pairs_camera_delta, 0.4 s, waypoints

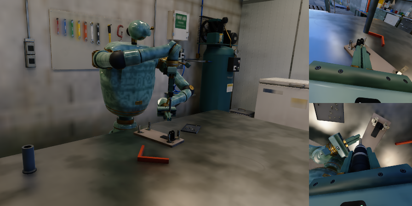R 88 -76 1243, -4 98 21, -5 21 -98, 33. L 82 87 1290, 11 37 -92, -99 -2 -12, 2. Base. Camera 447, 4 -98 -21

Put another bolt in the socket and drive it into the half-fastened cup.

R: position x=-1 y=+12 z=+3 rotation rx=-0.1 ry=+0.0 rz=-0.2 grip=-33 | L: position x=+0 y=+0 z=+0 grip=-2 | base forward=+0 left=+0 turn_left=+0.0
